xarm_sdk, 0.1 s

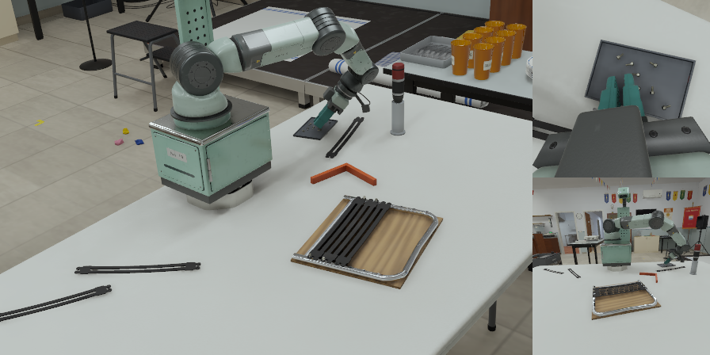R -14 469 35, -49 -41 -77, -63 77 0, 11. Camera 1361 -1194 1006, -62 63 -47, 74 67 -8
arm.set_servo_cartesian([-14.1, 468.7, 34.9, -179.6, -39.9, -141.0])
arm.set_gripper_position(96)

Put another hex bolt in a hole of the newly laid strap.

arm.set_servo_cartesian([-14.1, 468.7, 30.9, -179.6, -39.9, -141.0])
